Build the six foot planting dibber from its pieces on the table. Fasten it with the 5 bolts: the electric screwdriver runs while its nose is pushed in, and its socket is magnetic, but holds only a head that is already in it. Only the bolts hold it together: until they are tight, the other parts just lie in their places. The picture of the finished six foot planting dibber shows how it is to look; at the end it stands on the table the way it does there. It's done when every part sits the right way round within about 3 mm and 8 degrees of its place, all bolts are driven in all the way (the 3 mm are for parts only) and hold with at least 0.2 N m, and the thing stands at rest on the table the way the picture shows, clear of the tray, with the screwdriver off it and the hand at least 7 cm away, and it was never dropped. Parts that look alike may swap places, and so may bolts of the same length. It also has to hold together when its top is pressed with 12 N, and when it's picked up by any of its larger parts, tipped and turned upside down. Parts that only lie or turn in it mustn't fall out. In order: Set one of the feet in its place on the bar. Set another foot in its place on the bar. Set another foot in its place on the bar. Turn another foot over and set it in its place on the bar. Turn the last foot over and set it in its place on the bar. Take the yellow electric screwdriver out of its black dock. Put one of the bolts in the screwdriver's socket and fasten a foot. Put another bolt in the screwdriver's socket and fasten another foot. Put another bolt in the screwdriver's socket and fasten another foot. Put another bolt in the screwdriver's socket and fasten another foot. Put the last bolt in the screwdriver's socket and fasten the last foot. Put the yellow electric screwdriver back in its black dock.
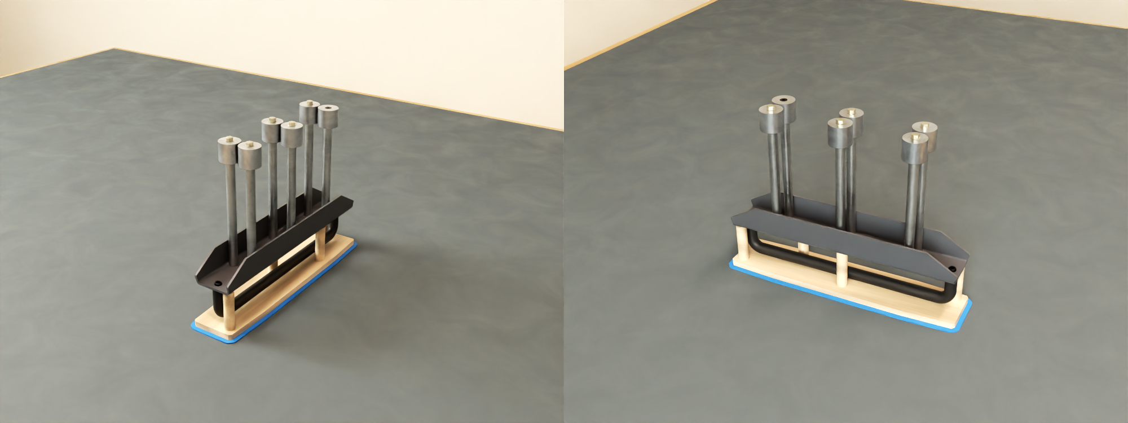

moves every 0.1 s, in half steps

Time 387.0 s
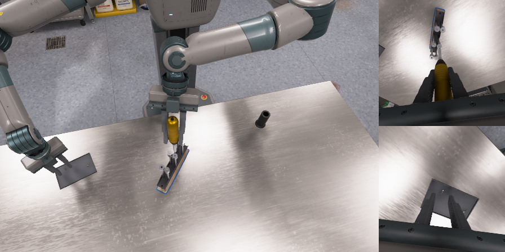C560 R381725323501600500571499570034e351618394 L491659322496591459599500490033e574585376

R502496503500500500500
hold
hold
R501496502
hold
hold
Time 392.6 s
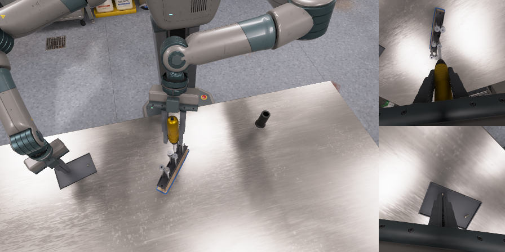C560 R380730324501600500572499569002e351620393 L491659322496591459600500490033e574585376

hold
hold
hold
hold
hold
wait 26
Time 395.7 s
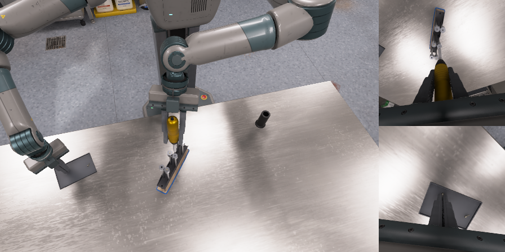C560 R380730324501600500572499569002e351620393 L491659322496591459600500490033e574585376

hold
hold
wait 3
L502500503
L501504502
L501510502
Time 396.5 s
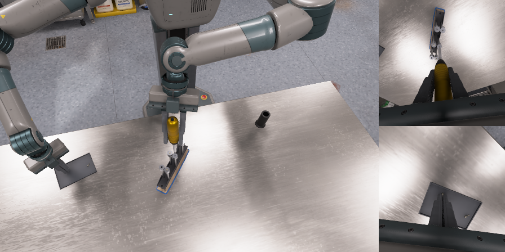C560 R380730324501600500572499569002e351620393 L491659322496591459600500490033e574585376

L500510500
L500510500
L502510499
L503508501
L503508501
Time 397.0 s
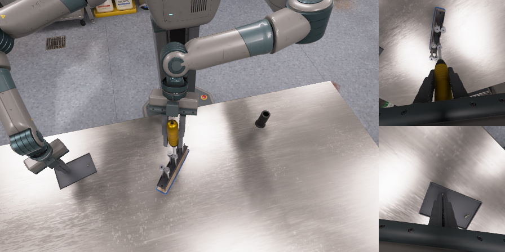C560 R380730324501600500572499569002e351620393 L491662322496591459599500490033e574587375

L501504502
L501504502
hold
L502500503
L503500505
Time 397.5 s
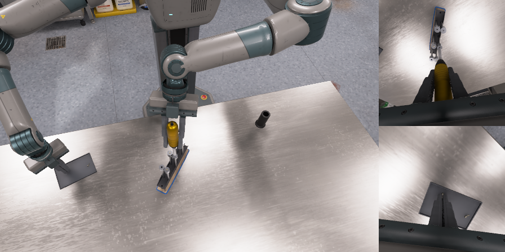C560 R380730324501600500572499569002e351620393 L491664321496591459599500490033e574588375

L503500505
L503500505
L502496503
hold
hold
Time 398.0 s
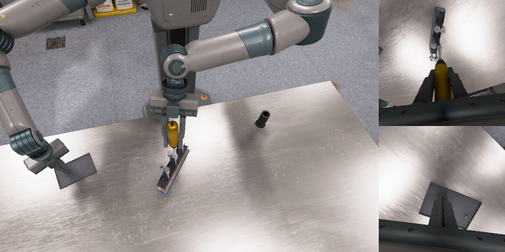C560 R380730324501600500572499569002e351620393 L491664322496591459600500490033e574588375

hold
hold
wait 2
L503496501
L502498496
L504498495
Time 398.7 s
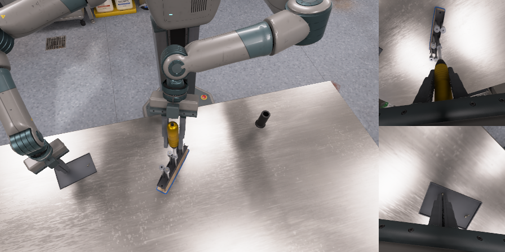C560 R380730324501600500572499569002e351620393 L491664321496591459600500490033e574588375

L504498500
L505496504
L504496507
L502496508
L500498507
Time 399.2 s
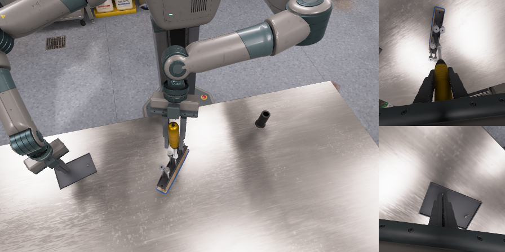C560 R380730324501600500572499569002e351620393 L491664321496591459600500490033e574588375

L499498505
L498500504
hold
L498500501
L500498500
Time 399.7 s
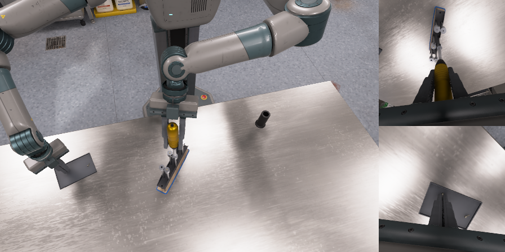C560 R380730324501600500572499569002e351620393 L491665321496591459599500490033e573589375

L502500499
hold
L504500502
hold
L505498504
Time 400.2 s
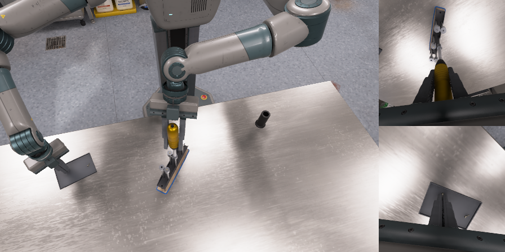C560 R380730324501600500572499569002e351620393 L491665321496591459599500490033e574589375

L505498504
L503498505
hold
L500498504
hold
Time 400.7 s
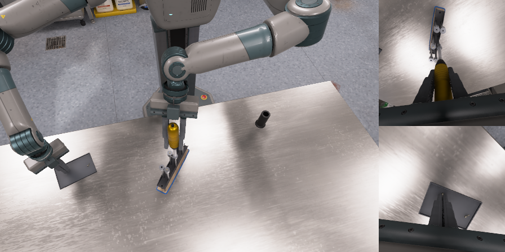C560 R380730324501600500572499569002e351620393 L491665321496591459600500490033e574589375

L499498503
hold
hold
L502496503
hold
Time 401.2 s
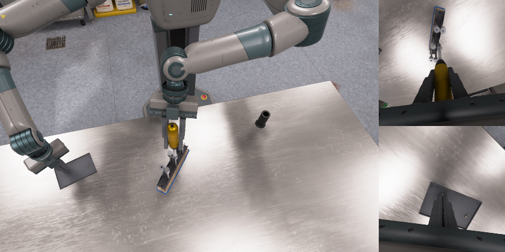C560 R380730324501600500572499569002e351620393 L491665321496591459599499490033e573589375

hold
hold
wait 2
Le496512498
L502498503
L503498505
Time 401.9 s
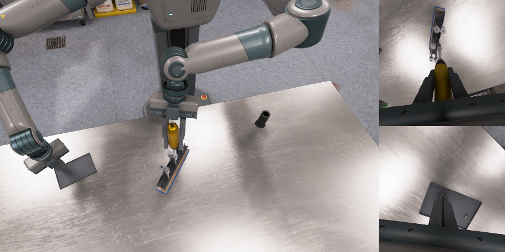C560 R380730324501600500572499569002e351620393 L491665321496591459600500490033e574590375

hold
L502498508
hold
L500500507
L498498504
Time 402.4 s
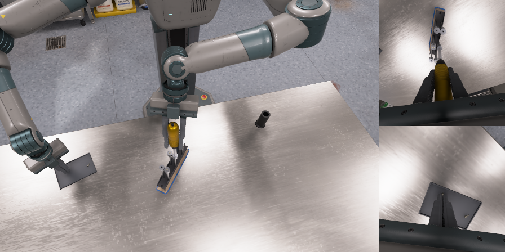C560 R380730324501600500572499569002e351620393 L491665322496591459600499490033e574590375

hold
L498500501
L500498500
hold
L503498501
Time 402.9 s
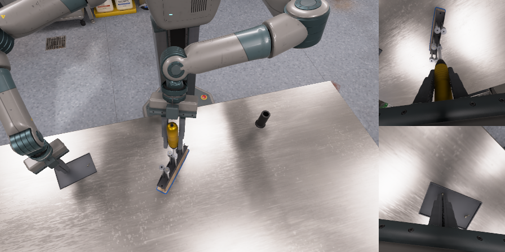C560 R380730324501600500572499569002e351620393 L491665322496591459599499490033e573590375

hold
L504498502
hold
hold
L503498505
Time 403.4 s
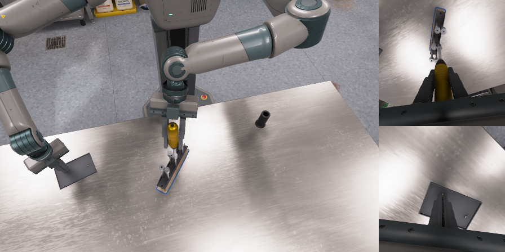C560 R380730324501600500572499569002e351620393 L491665322496591459599500490033e574590375

hold
hold
L500498504
L501498502
hold
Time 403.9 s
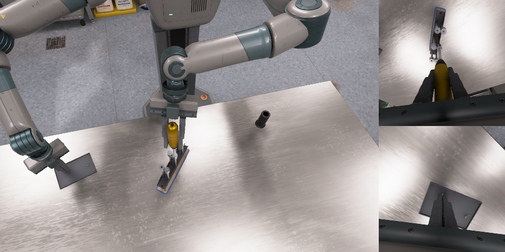C560 R380730324501600500572499569002e351620393 L491665322496591459599500490033e574590375

hold
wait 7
L502502503
L502506503
hold
L501508502
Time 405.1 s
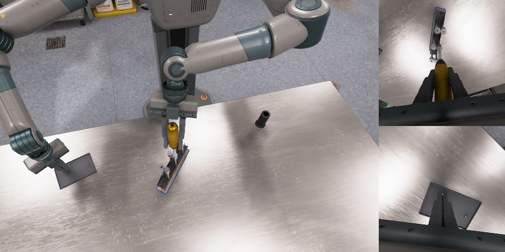C560 R380730324501600500572499569002e351620393 L491666322496591459600500490033e574591375

hold
hold
L504506502
L504508502
hold
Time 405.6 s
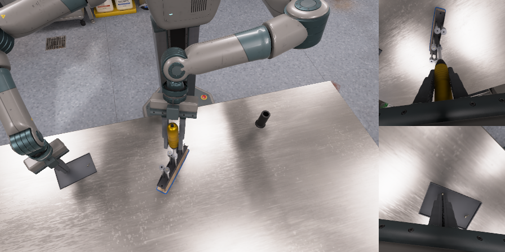C560 R380730324501600500572499569002e351620393 L491666322496591459599500490033e574591375

hold
L501508502
hold
hold
hold
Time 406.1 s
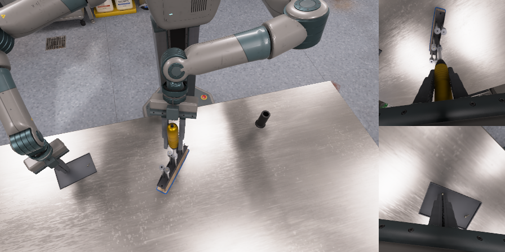C560 R380730324501600500572499569002e351620393 L491667322496591459600499490033e574591375

L504508502
hold
hold
L501508502
hold
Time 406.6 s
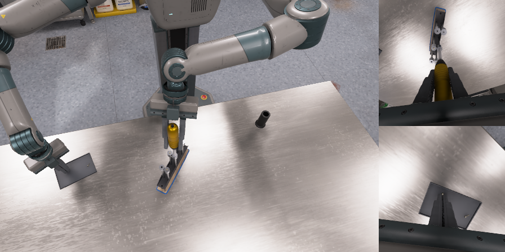C560 R380730324501600500572499569002e351620393 L491667322496591459600500490033e574591375

L501510502
hold
hold
hold
hold
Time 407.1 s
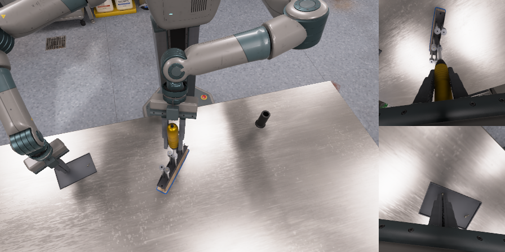C560 R380730324501600500572499569002e351620393 L491667322496591459599499490033e574591375

hold
hold
hold
hold
hold
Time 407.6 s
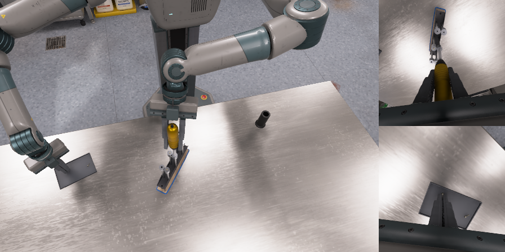C560 R380730324501600500572499569002e351620393 L491667322496591459599499490033e574591375

hold
hold
hold
hold
L502510503
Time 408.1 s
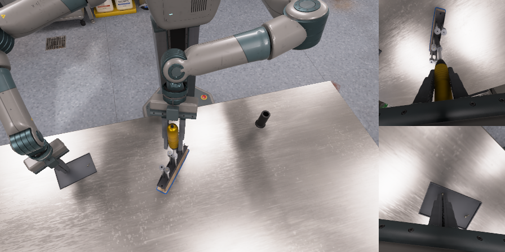C560 R380730324501600500572499569002e351620393 L491667322496591459599499490033e574592375

hold
hold
L503508501
hold
hold
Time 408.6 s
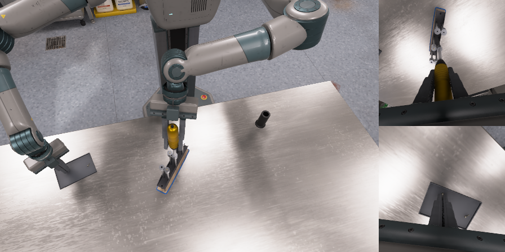C560 R380730324501600500572499569002e351620393 L491667322496591459599500490033e574592375

L501510502
hold
L502508503
hold
hold
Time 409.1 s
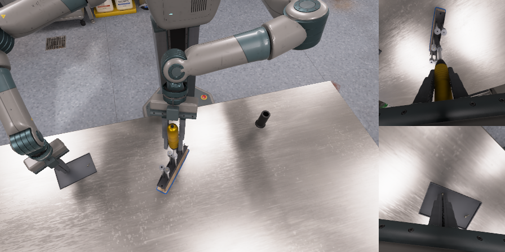C560 R380730324501600500572499569002e351620393 L491667322496591459600500490033e574592375

L503510501
hold
hold
hold
hold
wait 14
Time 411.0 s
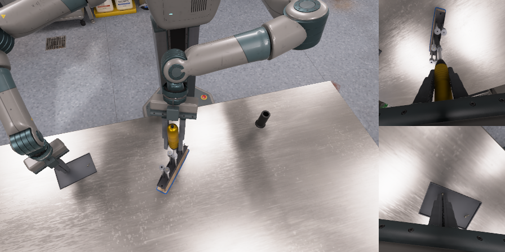C560 R380730324501600500572499569002e351620393 L491667322496591459599500490033e574592375

hold
hold
hold
hold
hold
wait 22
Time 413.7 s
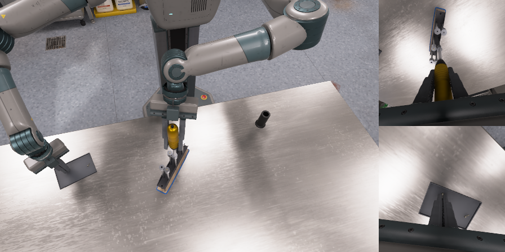C560 R380730324501600500572499569002e351620393 L491667322496591459599500490033e574592375

hold
hold
hold
hold
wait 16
R505488501500496500500 L501506502
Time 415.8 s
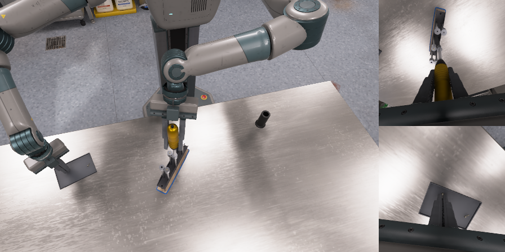C560 R380730324501600500572499569002e351620393 L491667322496591459599500490033e574592375

R513466502500488496500 L501500502
R530444503498472489500 L502494503
R559426509497444479500 L502486503
R581420515496420470500 L502482503
R591422516491406466500 L502480503
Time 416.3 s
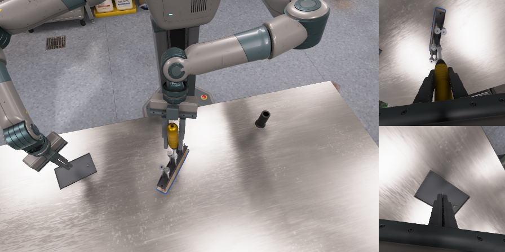C560 R388719325511599500550494586002e349617396 L491666322496591459599500490033e574591375

R586428516487402461500 L498468504
R579434520479400461500 L483456507
R572440520474400460500 L460446512
R568444520467402459500 L431438513
R562450519463404457500 L410440513
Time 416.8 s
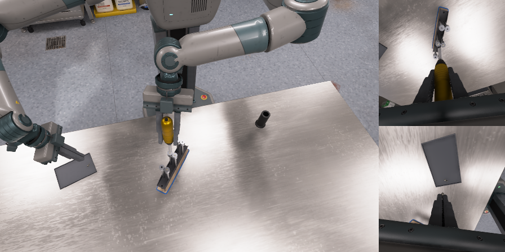C560 R404706328536593503480504598002e347615400 L485658323496591459600500490033e569586375

R560450515457408458500 L401452514
R558452515452410459500 L409468512
R555454511448414459500 L425480512
R554456512442416457500 L448486510
R554458510438420458500 L471492510
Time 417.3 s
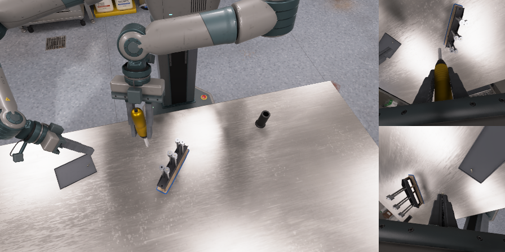C560 R416696331560580505433547558002e345615403 L467652324497591459600499490033e552583375

R554460510432422456500e502506496
R555460507428426457500
R558462503425432456500
R559468502421436456500
R561474501418440456500
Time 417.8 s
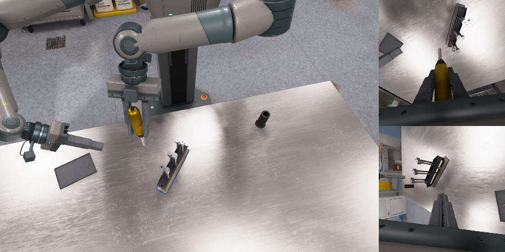C560 R428689332580560506441580488002e346617403 L466652325496591459599500490033e551583375

R563478500414446456500
R567480500412450457500
R576484499409456456500
R587490497406462455500
R599496495405466454500
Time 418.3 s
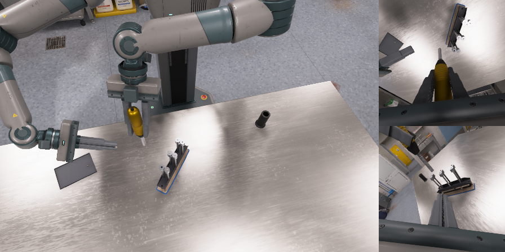C560 R442685331593536507481562424002e349627399 L466652325496591459599500490033e551583375

R604500495406472455500
R601500494413480459500
R592500494424486466500e547578477
R577498496441492475500
R557498499459496482500
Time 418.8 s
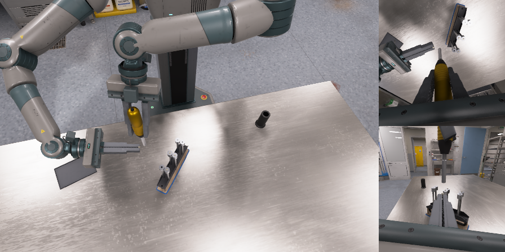C560 R462685329599513507506510401002e358643394 L466652325496591459600500490033e550583375

R533498501478498490500
hold
hold
hold
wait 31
L500500504
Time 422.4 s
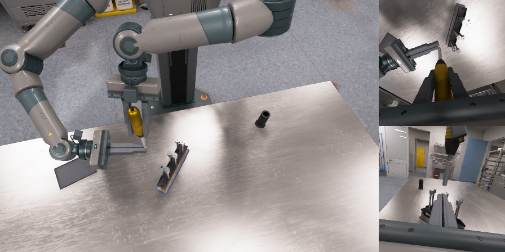C560 R466686329599509507507500400002e360647393 L466652325496591459599500490033e550583375

L499504505
L499508505
L499510505
L500510504
L502510503
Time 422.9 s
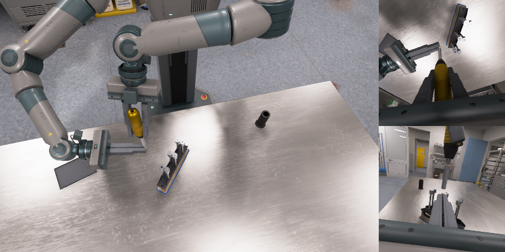C560 R466686329599509507507500400002e360647393 L465654325496591459600500490033e550584375

L502508503
L503506505
L503504505
L502502503
L502502503
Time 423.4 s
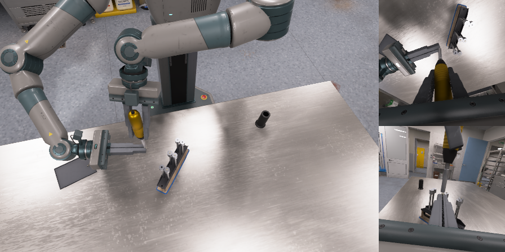C560 R466686329599509507507500400002e360647393 L465656325496591459599500490033e550585374

hold
L502500503
L502500503
L502500503
L502502503
